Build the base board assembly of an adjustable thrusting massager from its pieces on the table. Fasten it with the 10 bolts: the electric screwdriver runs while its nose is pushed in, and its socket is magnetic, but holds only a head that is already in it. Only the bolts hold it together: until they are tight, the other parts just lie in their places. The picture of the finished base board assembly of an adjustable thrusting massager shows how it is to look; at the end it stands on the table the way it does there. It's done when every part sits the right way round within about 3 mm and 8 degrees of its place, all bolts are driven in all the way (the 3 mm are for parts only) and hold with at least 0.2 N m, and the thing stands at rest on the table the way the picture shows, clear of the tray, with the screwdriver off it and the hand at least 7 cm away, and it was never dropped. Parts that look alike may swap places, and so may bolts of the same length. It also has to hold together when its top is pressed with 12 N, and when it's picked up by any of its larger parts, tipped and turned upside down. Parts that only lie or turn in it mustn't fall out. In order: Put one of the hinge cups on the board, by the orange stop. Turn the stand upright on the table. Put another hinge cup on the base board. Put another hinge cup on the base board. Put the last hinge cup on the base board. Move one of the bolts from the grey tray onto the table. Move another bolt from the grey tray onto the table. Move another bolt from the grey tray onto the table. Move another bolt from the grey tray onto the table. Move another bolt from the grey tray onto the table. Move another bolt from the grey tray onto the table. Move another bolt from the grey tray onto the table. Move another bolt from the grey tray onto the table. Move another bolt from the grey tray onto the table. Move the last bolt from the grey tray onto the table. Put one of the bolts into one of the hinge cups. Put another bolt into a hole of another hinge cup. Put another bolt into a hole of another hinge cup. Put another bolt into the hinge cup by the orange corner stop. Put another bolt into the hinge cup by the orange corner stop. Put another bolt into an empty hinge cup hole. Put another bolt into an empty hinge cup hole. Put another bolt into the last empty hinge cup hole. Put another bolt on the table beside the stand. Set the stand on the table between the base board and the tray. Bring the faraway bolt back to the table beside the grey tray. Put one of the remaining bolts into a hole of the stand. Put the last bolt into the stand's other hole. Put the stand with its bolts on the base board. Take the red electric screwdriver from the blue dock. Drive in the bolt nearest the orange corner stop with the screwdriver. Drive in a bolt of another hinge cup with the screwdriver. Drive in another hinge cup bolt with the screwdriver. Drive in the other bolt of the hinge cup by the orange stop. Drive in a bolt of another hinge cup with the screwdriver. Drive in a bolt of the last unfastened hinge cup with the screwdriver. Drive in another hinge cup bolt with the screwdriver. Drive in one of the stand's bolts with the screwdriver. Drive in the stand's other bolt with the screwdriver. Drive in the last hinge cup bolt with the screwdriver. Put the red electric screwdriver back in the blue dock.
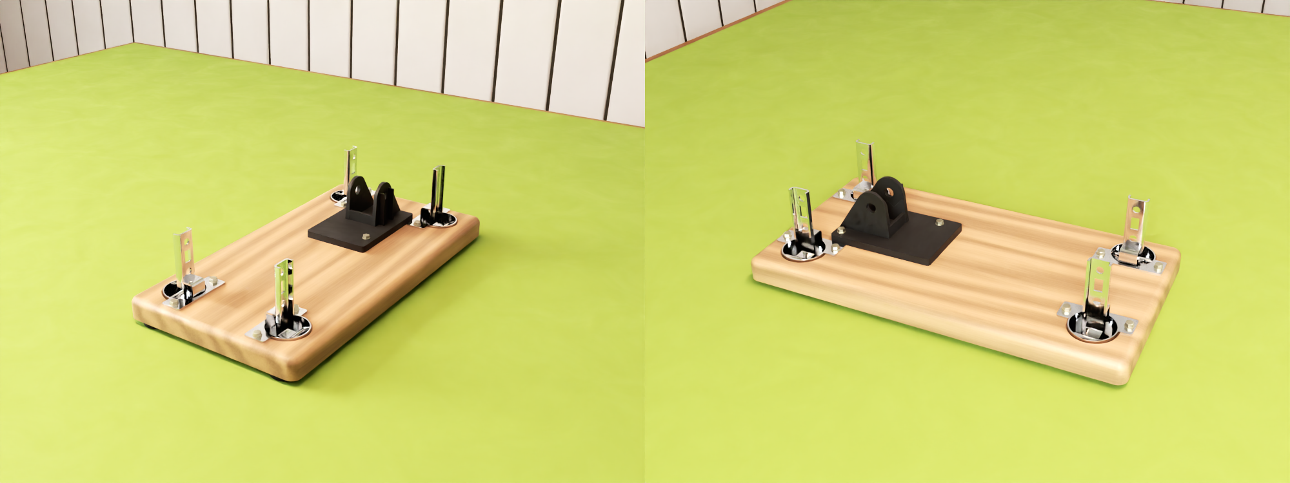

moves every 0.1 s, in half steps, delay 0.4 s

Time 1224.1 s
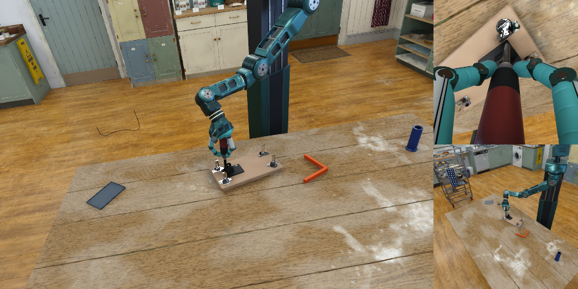C534 R495675498501600498430502571023t500480652i516509651m482510652e535607550

hold
Rm527484482
hold
hold
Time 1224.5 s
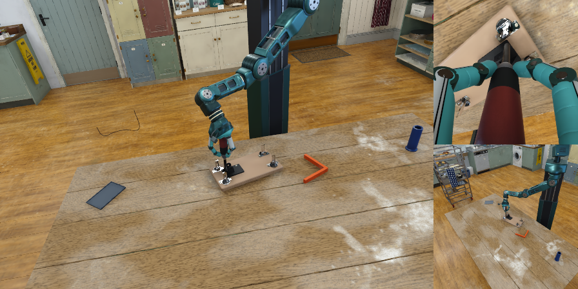C534 R495675498501600498430502571023t500479652i516509651m482510652e535607550

hold
hold
hold
hold
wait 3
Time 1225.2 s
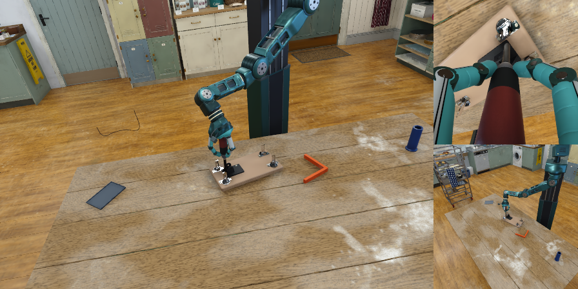C534 R495675498501600498430503571023t500479652i516509651m482510652e534606550

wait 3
R502508501
R502500501
R502484501
R502466501
R500454500500504500500
R499452502500510500500
R499468504499518498500
R499490504499526498500
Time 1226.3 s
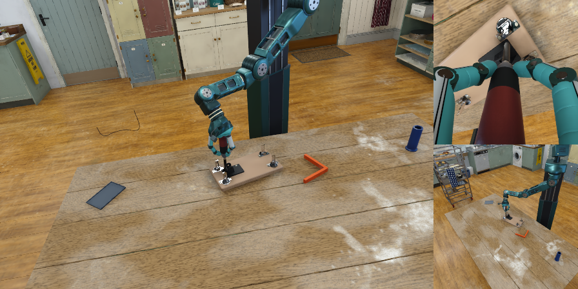C534 R495674498502600498430503571023t500479652i516509651m482510652e535608550

R499504502500522500500
R500506500
R500502500
hold
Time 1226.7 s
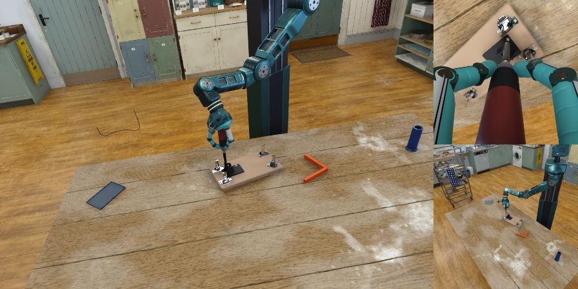C534 R495665499502600498435503576023t500479652i516509651m482510652e536610551

hold
hold
hold
hold
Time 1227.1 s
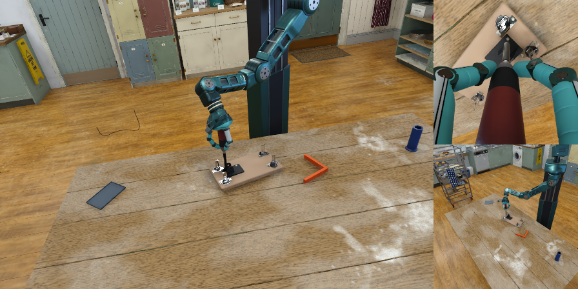C534 R495666499502600497443503582023t500479652i516509651m482510652e538612553

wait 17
Rm526484482
Rm526484482
Rm526484482
Rm526484482
Rm526484482
Rm526484482
Rm526484482
Rm526484482
R500502500
R498512499
R497520497
R497524497
R497522497
R500516500
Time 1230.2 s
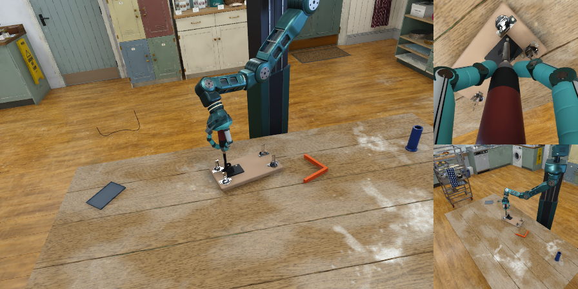C534 R495667499502600497443503582023t500479652i516509651m482510652e538612553

R501510502
R501506504
R501502502
R502502501
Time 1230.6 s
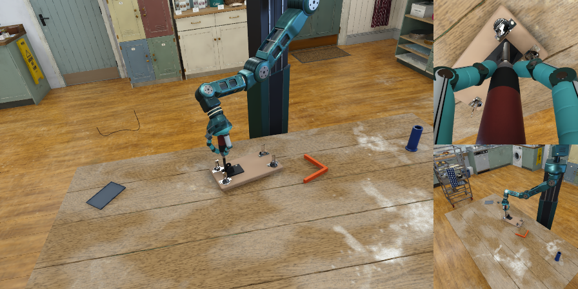C534 R494672498502600498443503582023t500479652i516509651m482510652e537611552

R502502501
R502502499
R502502499
R504502499
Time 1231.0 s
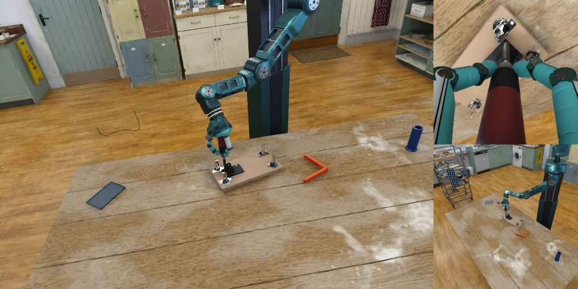C534 R494674498502600497443503582023t500479652i516509651m482510652e537611552

hold
R502502499
R502502499
hold
hold
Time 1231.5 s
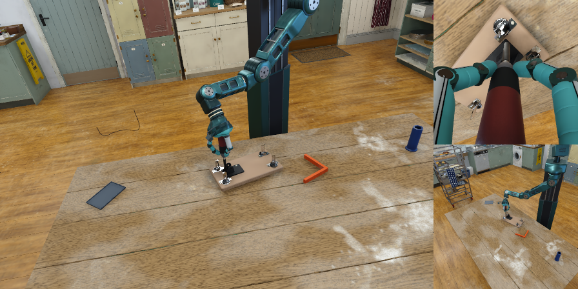C534 R495674498502600498443503582023t500479652i516509651m482510652e537611552

hold
hold
hold
hold
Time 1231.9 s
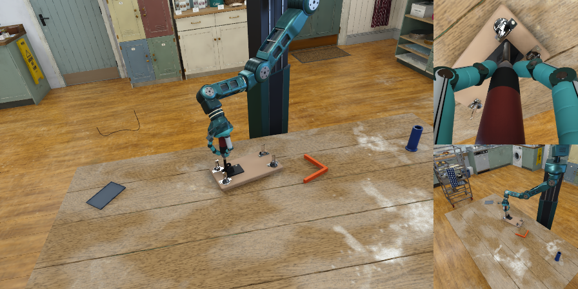C534 R495674498501600498443503582023t500479652i516509651m482510652e537611552

hold
R502504499
R502508499
R502510499
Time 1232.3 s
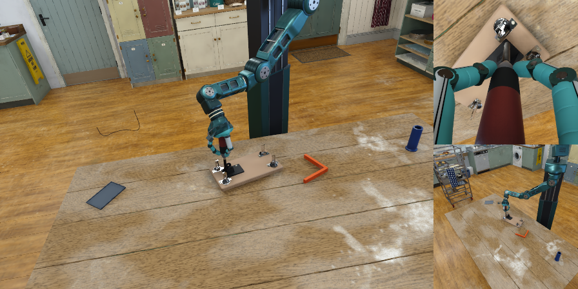C534 R495674498501600498443503582023t500479652i516509651m482510652e537612552

hold
R502508499
R502510499
hold
R502510499
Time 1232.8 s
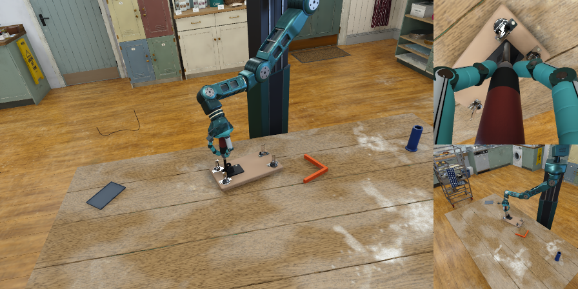C534 R495675498501600498443503582023t500479652i516509651m482510652e537611552

hold
R502510499
hold
R502512501
hold
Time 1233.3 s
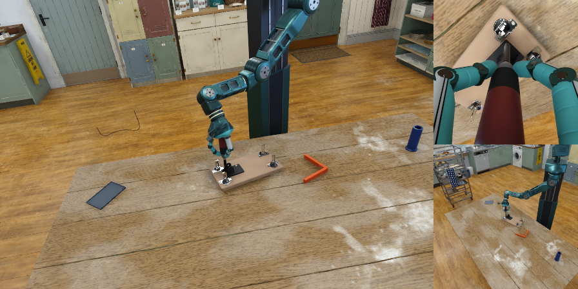C534 R495675498501600498443503582023t500479652i516509651m482510652e537611552

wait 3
R502512499
hold
hold
R502514501
hold
hold
